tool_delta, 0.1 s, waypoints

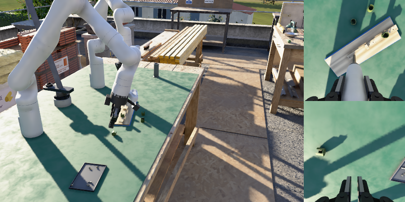R -168 580 1026, -28 96 -3, 10 0 -99, 10. L -140 484 1399, 0 100 0, -61 0 -79, 32. Camera 702, 0 42 91, 100 -1 0

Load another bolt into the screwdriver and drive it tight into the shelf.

R487536505513494539500 L500500499500500498468
